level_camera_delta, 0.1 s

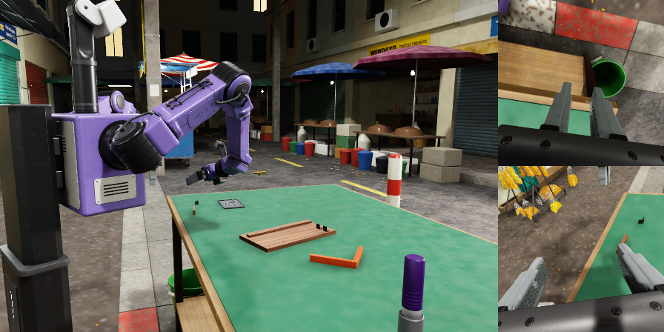R -182 259 1376, -70 40 60, 66 2 75, 93. L -463 352 1788, 0 100 0, -31 0 95, 27. Base. Camera 1203, 0 15 99, 100 0 0

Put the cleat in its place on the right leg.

R552501492499471495499 L544506459500463500500 B500500500
